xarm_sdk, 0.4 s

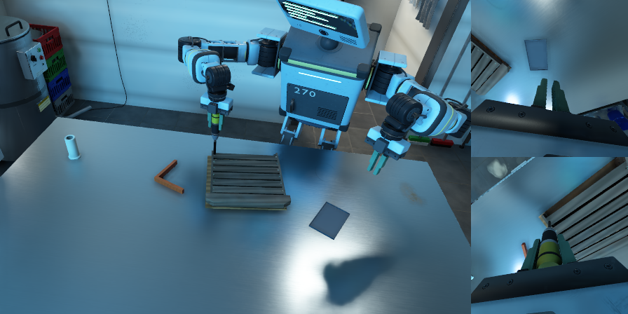R 455 -318 187, -1 -1 -100, 0 100 -1, 32. L 562 259 267, 12 -7 -99, 50 87 0, 11. Base. Camera 1493 109 937, -74 -24 -63, -36 93 7
right.set_servo_cartesian([454.9, -318.2, 187.0, -179.6, -0.6, -179.8])
right.set_gripper_position(248)
left.set_servo_cartesian([562.1, 259.0, 267.2, 179.9, 8.1, 150.1])
left.set_gripper_position(87)
base.move(0.0, 0.0, 0.0)

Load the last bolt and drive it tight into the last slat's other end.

right.set_servo_cartesian([453.1, -319.2, 185.9, -179.9, -0.1, -179.9])
right.set_gripper_position(113)
left.set_servo_cartesian([562.0, 258.7, 267.2, 179.9, 8.1, 150.1])
base.move(0.2, -0.1, 0.0)
